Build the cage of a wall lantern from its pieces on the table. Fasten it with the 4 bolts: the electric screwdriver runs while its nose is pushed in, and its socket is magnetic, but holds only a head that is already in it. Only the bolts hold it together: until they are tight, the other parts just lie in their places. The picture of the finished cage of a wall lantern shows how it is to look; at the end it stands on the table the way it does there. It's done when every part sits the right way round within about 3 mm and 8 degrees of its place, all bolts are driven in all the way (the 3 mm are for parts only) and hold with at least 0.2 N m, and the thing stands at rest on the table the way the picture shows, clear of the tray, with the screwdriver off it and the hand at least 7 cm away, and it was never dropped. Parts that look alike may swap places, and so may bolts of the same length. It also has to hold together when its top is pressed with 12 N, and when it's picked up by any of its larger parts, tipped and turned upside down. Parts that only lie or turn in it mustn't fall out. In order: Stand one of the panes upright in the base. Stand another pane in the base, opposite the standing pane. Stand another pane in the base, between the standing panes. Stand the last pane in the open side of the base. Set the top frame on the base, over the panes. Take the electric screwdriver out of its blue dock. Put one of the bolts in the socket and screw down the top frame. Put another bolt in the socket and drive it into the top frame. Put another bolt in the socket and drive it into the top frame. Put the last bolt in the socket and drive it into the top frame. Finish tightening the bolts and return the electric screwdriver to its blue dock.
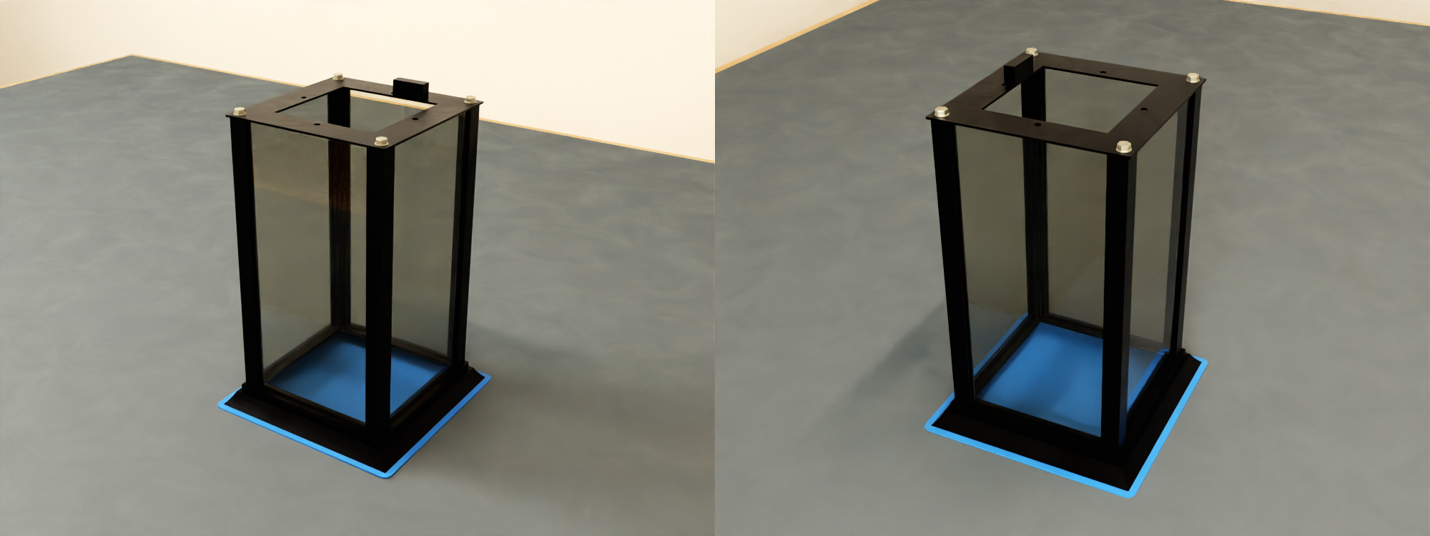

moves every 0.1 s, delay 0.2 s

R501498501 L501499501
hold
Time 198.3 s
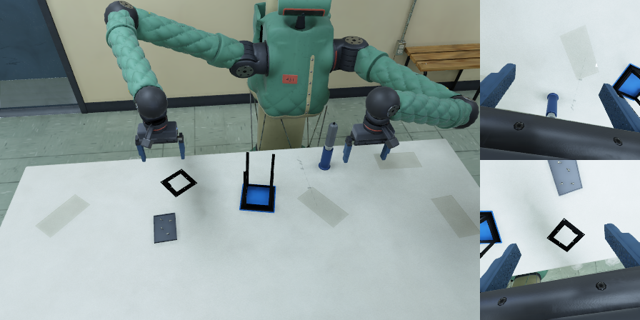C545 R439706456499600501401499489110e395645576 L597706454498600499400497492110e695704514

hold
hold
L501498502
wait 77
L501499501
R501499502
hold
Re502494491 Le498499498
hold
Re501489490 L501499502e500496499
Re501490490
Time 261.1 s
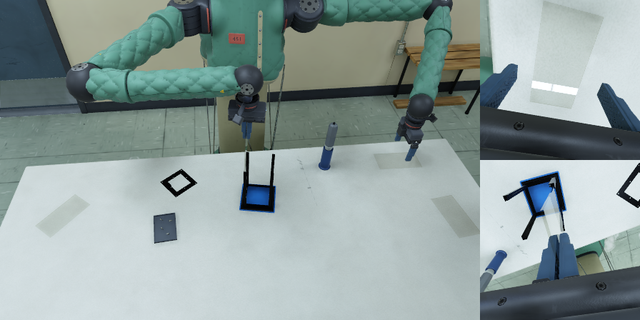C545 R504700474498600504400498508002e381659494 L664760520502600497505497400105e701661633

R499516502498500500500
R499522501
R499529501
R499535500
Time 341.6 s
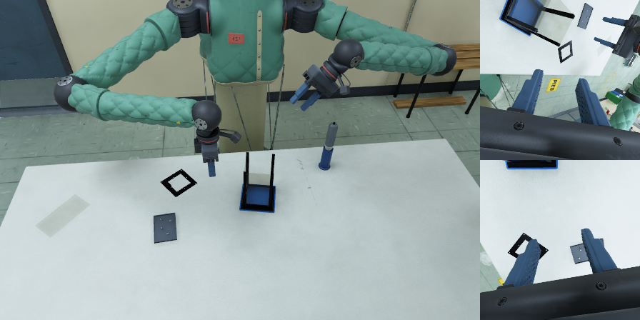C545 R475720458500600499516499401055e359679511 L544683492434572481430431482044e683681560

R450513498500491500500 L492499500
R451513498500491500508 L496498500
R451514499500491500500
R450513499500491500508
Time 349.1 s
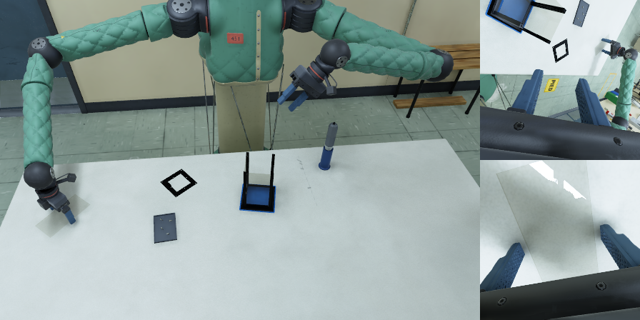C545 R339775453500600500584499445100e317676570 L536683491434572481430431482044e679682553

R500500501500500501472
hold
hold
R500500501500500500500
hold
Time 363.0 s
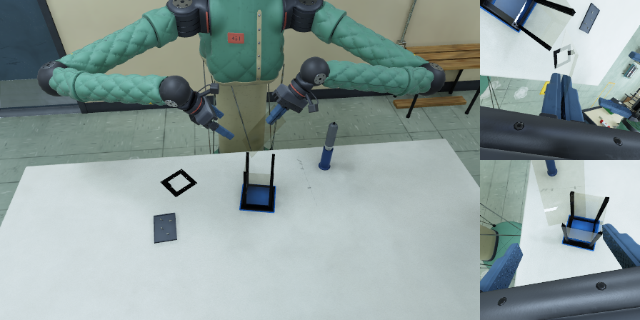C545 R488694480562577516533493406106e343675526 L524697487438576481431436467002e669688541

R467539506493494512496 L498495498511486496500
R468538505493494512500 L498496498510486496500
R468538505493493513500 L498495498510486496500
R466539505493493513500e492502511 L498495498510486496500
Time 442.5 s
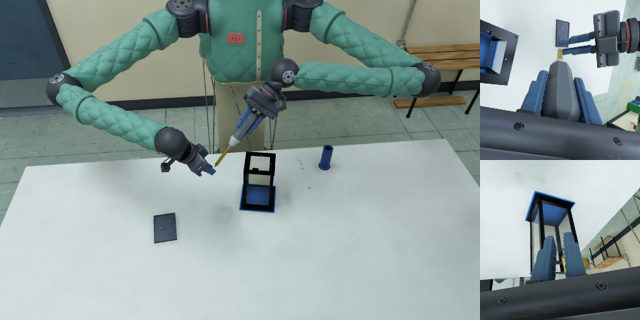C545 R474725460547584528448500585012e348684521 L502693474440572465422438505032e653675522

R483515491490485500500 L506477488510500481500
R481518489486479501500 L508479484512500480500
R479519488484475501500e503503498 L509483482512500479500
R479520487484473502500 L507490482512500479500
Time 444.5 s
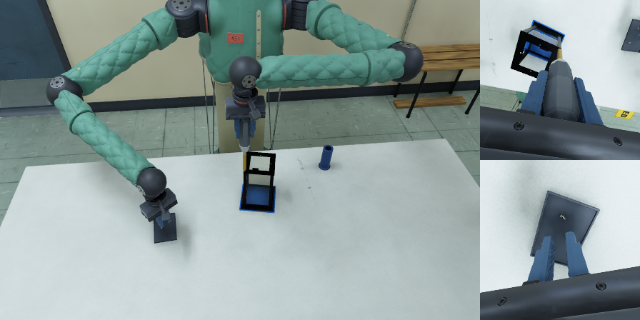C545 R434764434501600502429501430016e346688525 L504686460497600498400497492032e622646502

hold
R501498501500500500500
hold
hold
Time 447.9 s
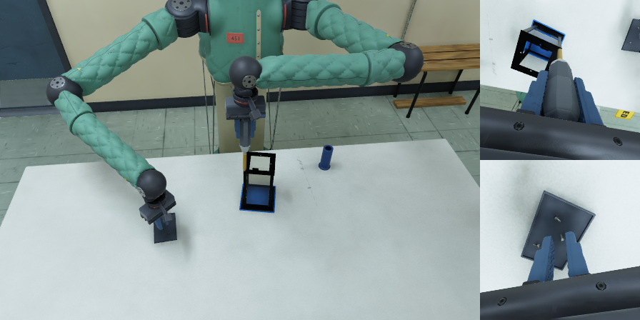C545 R433765433499600500434499425016e346688525 L504687460497600498400497492032e622646502

L501499502
hold
L501499501
L501499501
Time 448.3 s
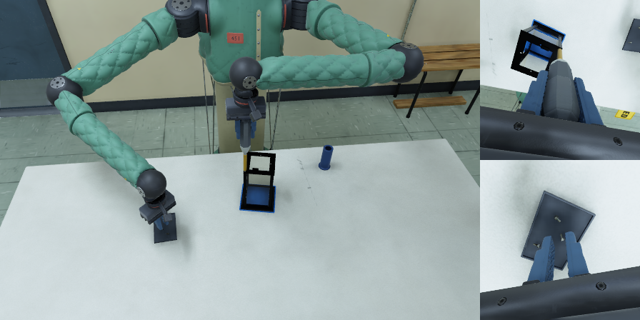C545 R433765433499600500434499425016e346688525 L504687460497600498400497492032e623646502

hold
L500498501
hold
hold
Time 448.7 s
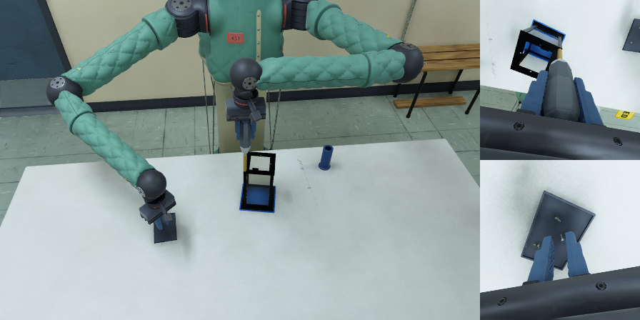C545 R433765433499600500434499425016e346688525 L504688460497600498400497492032e623647502

L500498502
hold
hold
hold
hold
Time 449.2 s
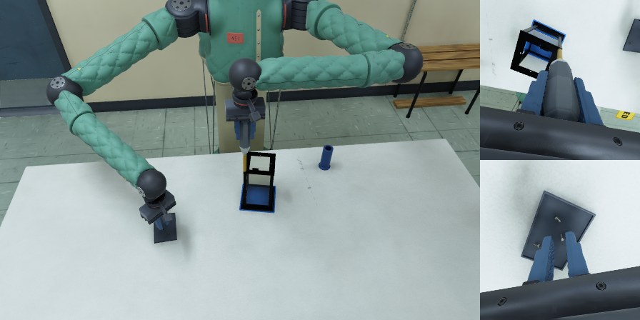C545 R433765433499600500434499425016e346688525 L504688460498600498400498492032e622646502

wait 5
L501499501
hold
L501500502
L501500502
hold
hold
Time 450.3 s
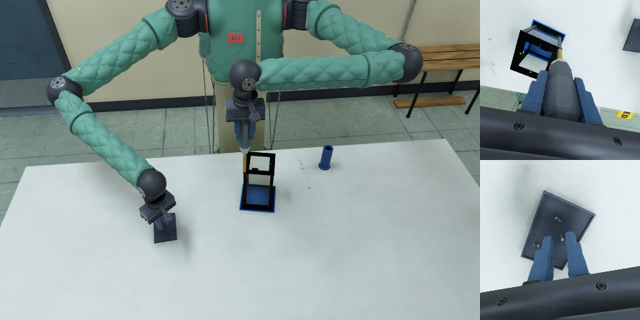C545 R433765433499600500434499425016e346688525 L504689460497600498400497492032e622647502

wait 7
L501499501
L501501501
L501502501
L501503501
L501503501
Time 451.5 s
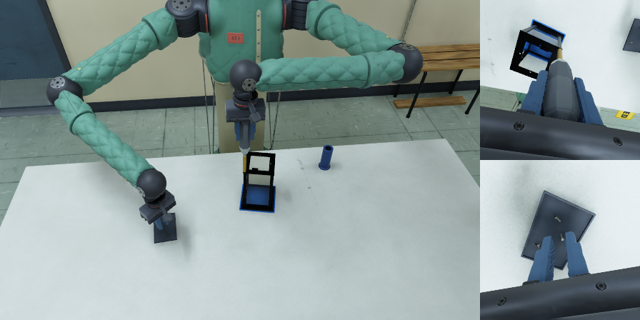C545 R433765433499600500434499425016e346688525 L504689460497600498400497492032e623647502

hold
hold
hold
hold
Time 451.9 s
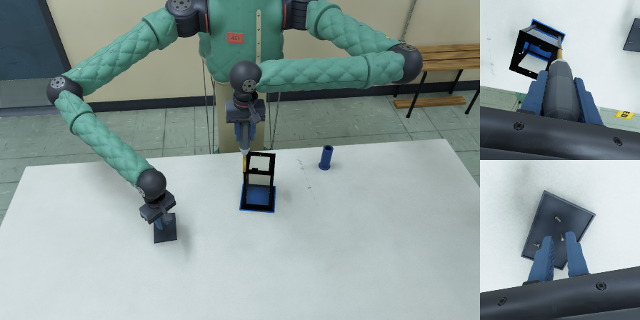C545 R433765433499600500434499425016e346688525 L504690460497600499400497492032e623648502

hold
hold
hold
hold
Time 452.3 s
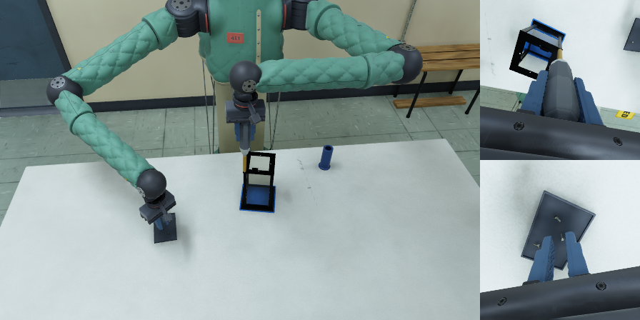C545 R433765433499600500434499425016e346688525 L504690460497600499400497492032e622648502

hold
hold
hold
hold
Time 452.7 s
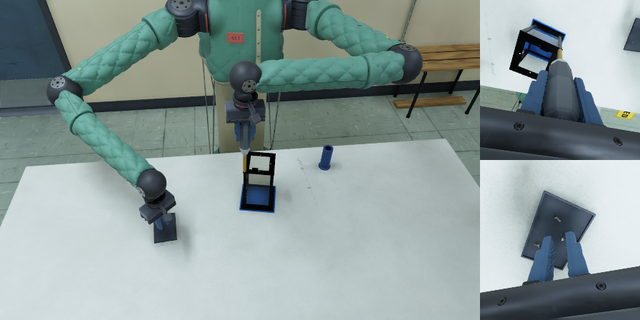C545 R433765433499600500434499425016e346688525 L504690460497600499400497492032e622648502

hold
hold
hold
hold
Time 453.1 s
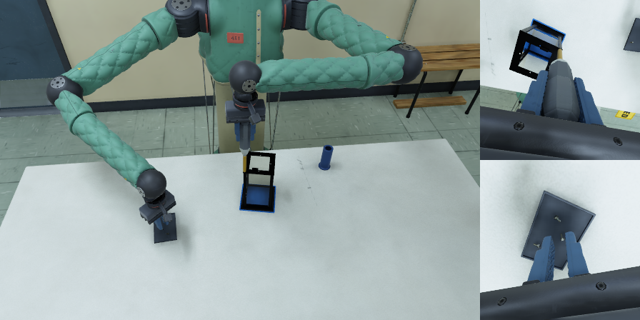C545 R433765433499600500434499425016e346688525 L504690460497600499400497492032e622648502

hold
hold
hold
hold
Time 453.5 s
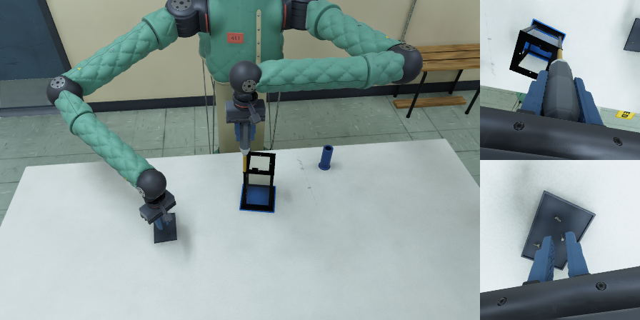C545 R433765433499600500434499425016e346688525 L504690460497600499400497492032e622648502

hold
hold
hold
R500498501500500500503
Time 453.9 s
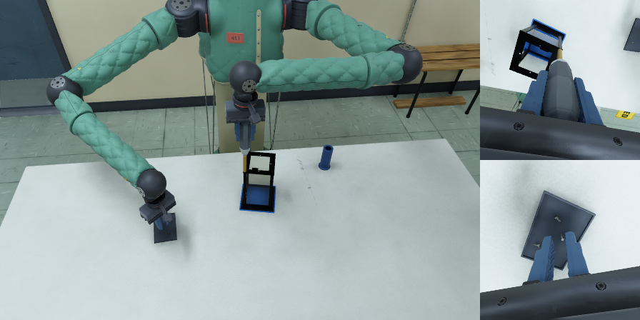C545 R433765433499600500434499425016e346688525 L504690460497600499400497492032e622648502

R500500501500501500500
R501504501500502500494
R501509500500504500500
R500513500500506500500
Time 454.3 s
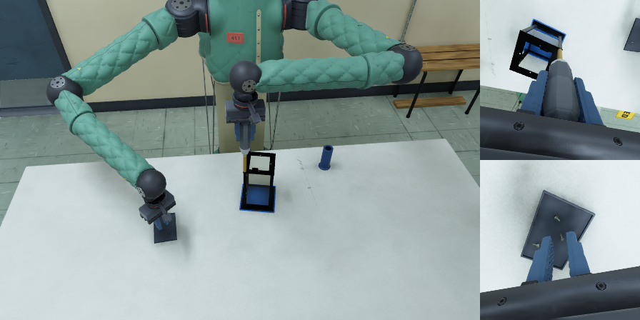C545 R433766433499600500433499426019e346688525 L504690460497600499400497492032e622648502

R500513501500505500500
R500510501e506505494
R501506501
R501504501
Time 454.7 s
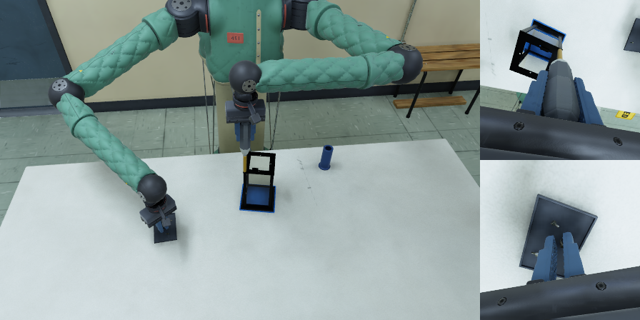C545 R433771433499600501428500430010e347691525 L504690460498600499400497492032e622648502

R501502501
R500501501
R501500501
hold
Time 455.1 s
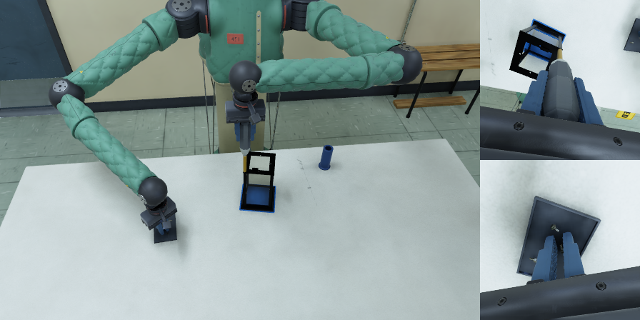C545 R433774433499600500428500430010e347691524 L504690460498600499400497492032e622648502

hold
R500500501500501500500
hold
hold
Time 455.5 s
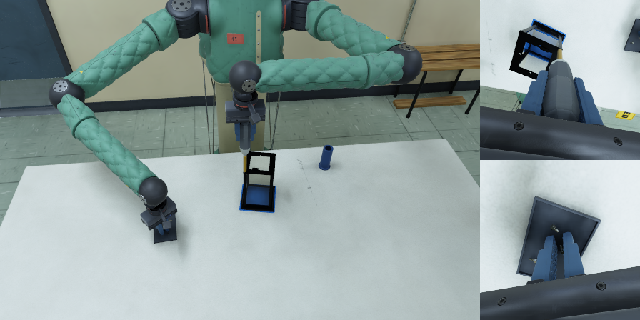C545 R433774433499600500428500430010e347691524 L504690460498600499400498492032e622648502

hold
hold
hold
hold
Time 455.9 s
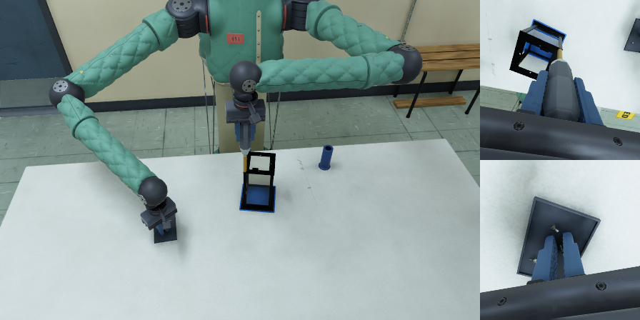C545 R433774433499600500428500431010e347691524 L504690460498600499400498492032e622648502

hold
R501500501500500500497
hold
hold
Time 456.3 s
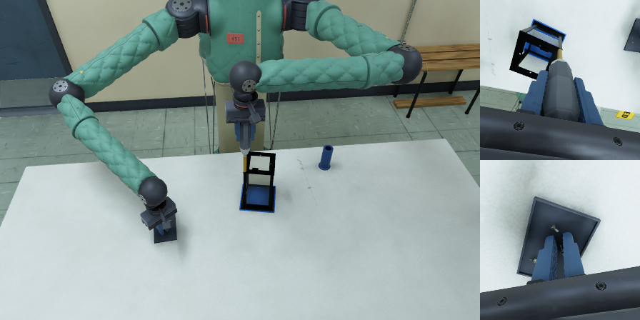C545 R433774433499600500428500431010e347691524 L504690460498600499400497492032e622648502

R501500501500500501497
R501499501
R501496501
R501491501
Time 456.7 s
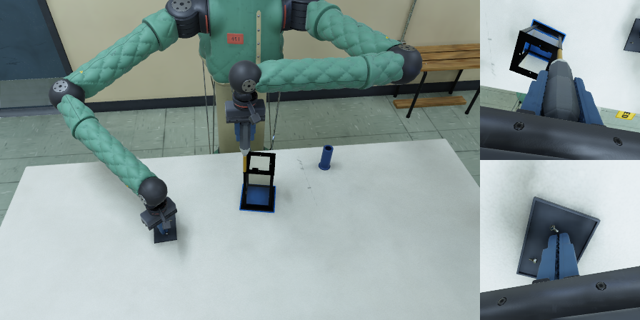C545 R433774433499600500428499431002e347691524 L504690460498600499400497492032e622648502

R501484501
R500482502500500500509
R500488502
hold
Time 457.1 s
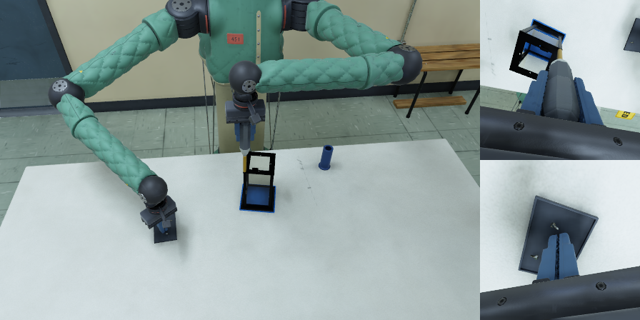C545 R433772433498600500428499431001e347690524 L504690460497600499400497492032e622648502

R501498500
hold
hold
hold
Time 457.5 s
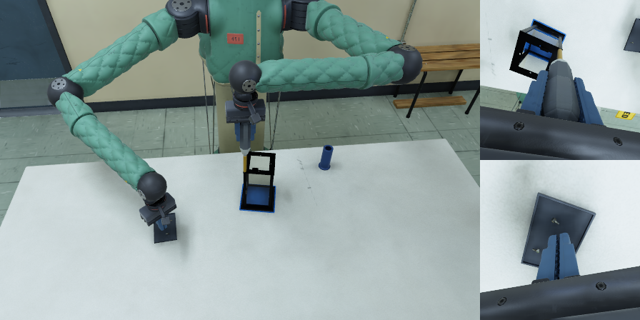C545 R433768433499600501428499431002e346689524 L504690460498600499400498492032e622648502

hold
hold
hold
hold
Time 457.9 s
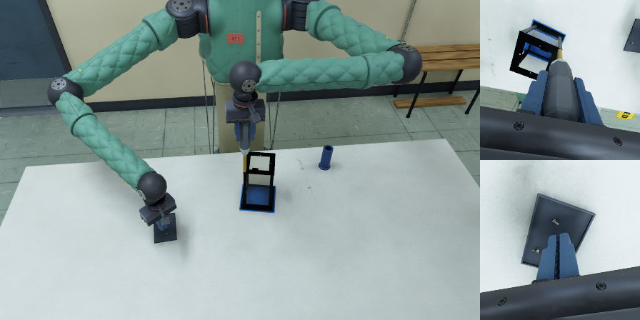C545 R433768433499600501428499431002e346689524 L504690460497600499400497492032e622648502

hold
hold
hold
hold
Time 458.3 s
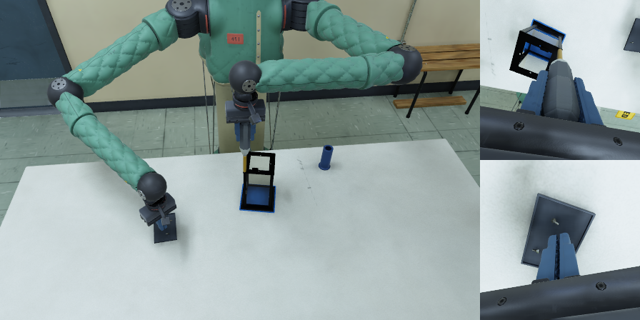C545 R433768433499600501428499431002e346689524 L504690460497600499400497492032e622648502

hold
hold
hold
hold
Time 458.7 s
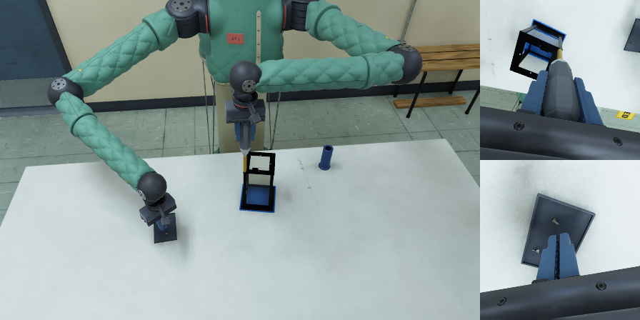C545 R433768433499600501428499431002e346689524 L504690460498600499400498492032e622648502

hold
hold
hold
hold
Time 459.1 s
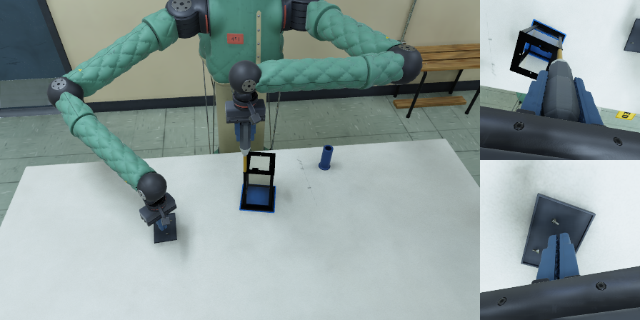C545 R433768433499600501428499431002e346689524 L504690460498600499400498492032e622648502

hold
hold
hold
L500502501
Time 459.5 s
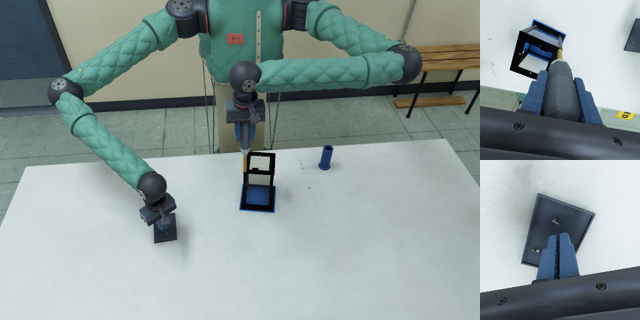C545 R433768433499600501428499431002e346689524 L504690460498600499400498492032e622648502

L501503502
hold
hold
hold
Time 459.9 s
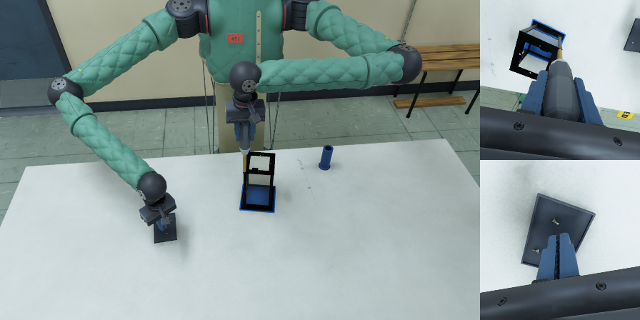C545 R433768433499600501428499431002e346689524 L504690460497600499400497492032e622648502

L500502501
hold
hold
hold
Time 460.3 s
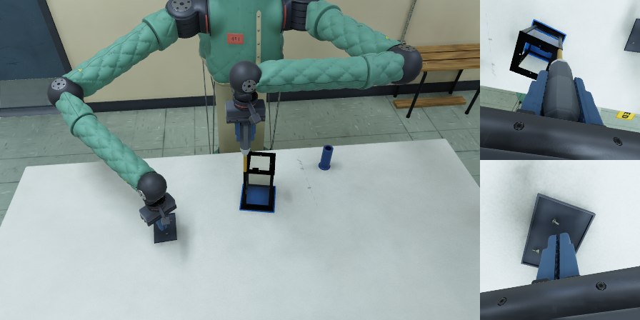C545 R433768433499600501428499431002e346689524 L504690460498600499400498492032e622648502

hold
hold
hold
hold
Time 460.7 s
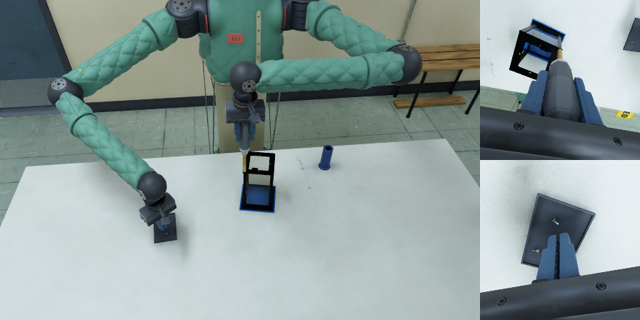C545 R433768433499600501428499431002e346689524 L504690460497600499400497492032e622648502

hold
hold
hold
hold
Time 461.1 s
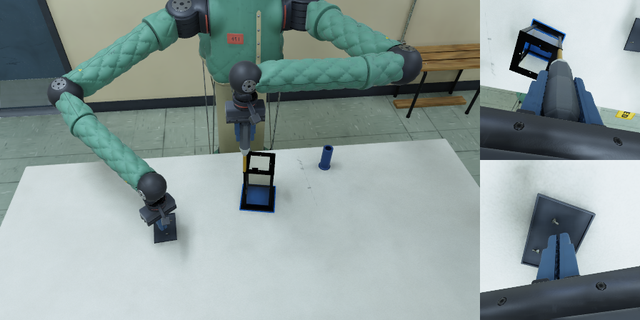C545 R433768433499600501428499431002e346689524 L504690460497600499400497492032e622648502

hold
hold
hold
hold
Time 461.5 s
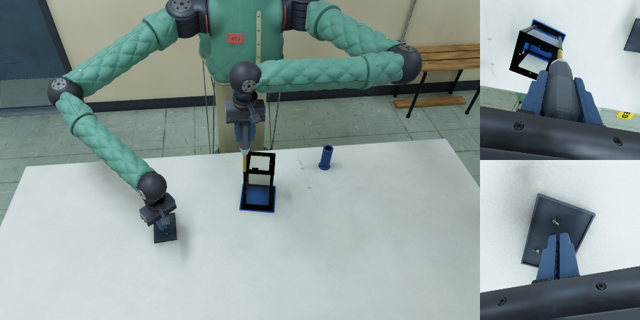C545 R433768433499600501428499431002e346689524 L504690460498600499400497492032e622648502

hold
hold
hold
hold
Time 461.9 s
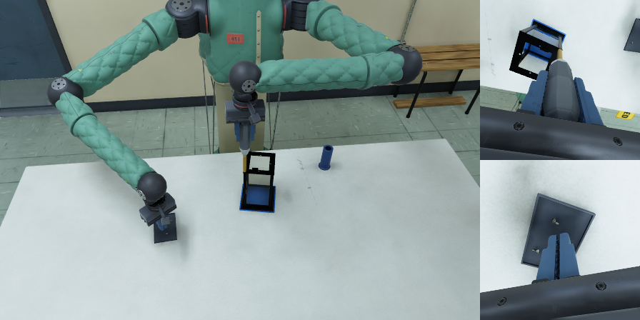C545 R433768433499600501428499431002e346689524 L504690460498600499400497492032e622648502

hold
L501503501
hold
L501504501
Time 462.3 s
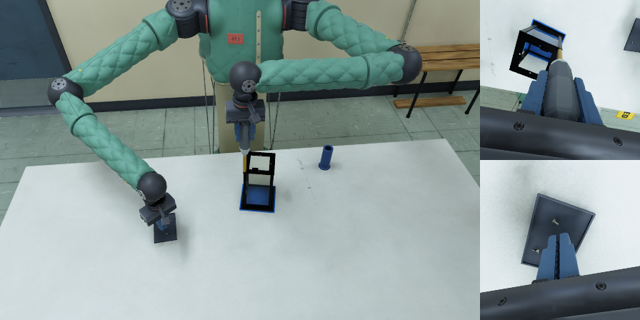C545 R433768433499600501428499431002e346689524 L504690460498600499400497492032e622648502

Le498504498
hold
hold
hold
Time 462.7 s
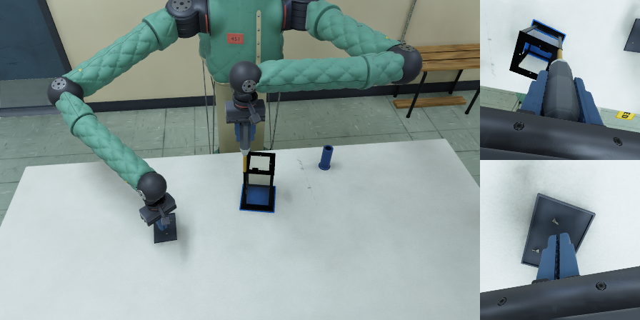C545 R433768433499600501428499431002e347689524 L504690460498600499400497492032e622648502

hold
hold
hold
hold
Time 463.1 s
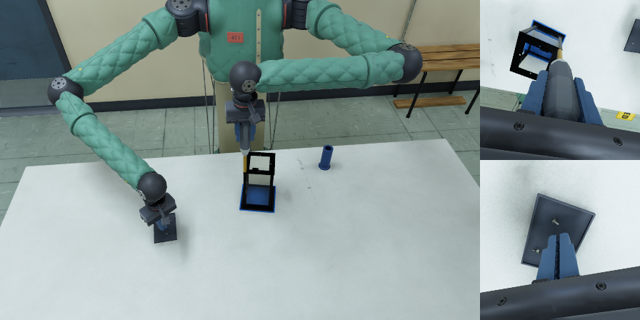C545 R433768433499600501428499431002e347688524 L504690460497600498400497492032e622648502

hold
hold
hold
hold
